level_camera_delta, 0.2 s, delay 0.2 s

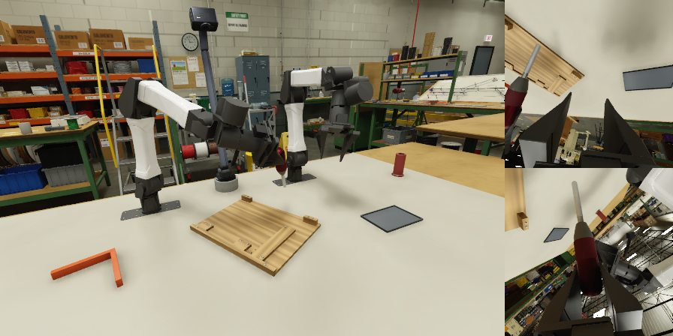R 69 198 648, 91 28 31, -12 -54 83, 35. L 242 221 708, -19 90 -39, 97 13 -18, 57. Camera 1161, -2 33 94, 100 5 0

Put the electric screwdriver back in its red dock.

R540476511482481461490 L468472512479540506500
